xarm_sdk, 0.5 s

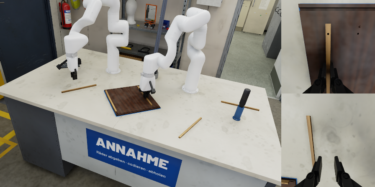R 416 -461 88, -1 0 -100, -61 -79 1, 30. L 343 66 35, 0 0 -100, 68 -73 0, 8. Camera 1533 415 805, -81 -26 -52, -35 93 7
right.set_servo_cartesian([416.0, -460.7, 87.6, 179.7, 0.3, -37.6])
right.set_gripper_position(289)
left.set_servo_cartesian([343.4, 66.1, 35.4, 179.8, 0.0, 42.7])
left.set_gripper_position(77)

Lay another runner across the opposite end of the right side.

right.set_servo_cartesian([407.1, -421.4, 71.2, 179.7, 0.3, -37.7])
left.set_servo_cartesian([343.2, 66.1, 41.6, 179.8, 0.0, 42.7])
left.set_gripper_position(289)
